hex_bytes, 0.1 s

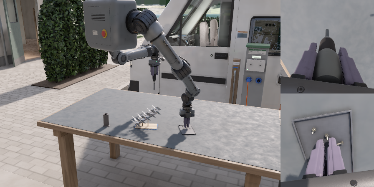R 317 794 1690, 0 100 0, 100 0 8, 9. L 113 530 2157, -1 100 0, -75 -1 -66, 37. Base. Camera 820, 0 31 95, 100 1 0

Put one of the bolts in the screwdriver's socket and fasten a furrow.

800800800800800800E69800800800800800800FFF800800800
